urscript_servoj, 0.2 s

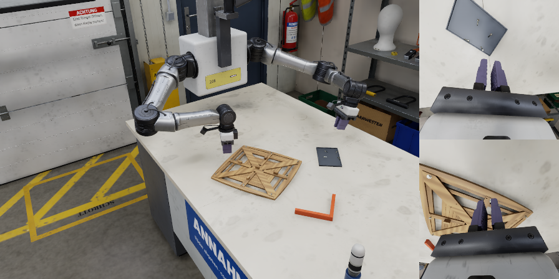R joints 71 48 -88 125 -107 87 13, 400 -183 72, -1 0 -100, -90 44 1, 12. L joints 67 41 -61 77 85 -95 -76, 605 284 131, -8 -25 -97, -96 29 0, 12. Torso joints 262. Base. Camera 1524 -851 896, -77 40 -51, 49 87 -6
servoj([1.2363, 0.8410, -1.5410, 2.1800, -1.8756, 1.5189, 0.2340]) # right
rq_move(224) # right
servoj([1.1740, 0.7192, -1.0593, 1.3363, 1.4806, -1.6652, -1.3178]) # left
rq_move(223) # left
set_torso([0.262])
set_base([0.000, 0.000, 0.0000])

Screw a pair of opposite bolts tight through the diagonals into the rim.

servoj([1.2417, 0.8285, -1.5384, 2.1497, -1.8683, 1.5174, 0.1986]) # right
rq_move(210) # right
servoj([1.1659, 0.7177, -1.0611, 1.3668, 1.4774, -1.6677, -1.2503]) # left
rq_move(210) # left
set_base([0.000, 0.000, 0.0001])
